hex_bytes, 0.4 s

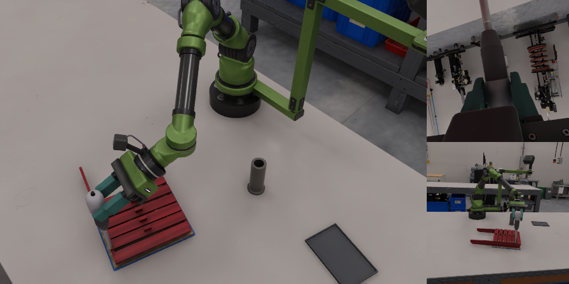R -237 706 484, -78 45 -43, 48 -1 -88, 35. Camera 910, 0 73 68, 100 0 0

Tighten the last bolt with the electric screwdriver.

70781478087280581CFD1
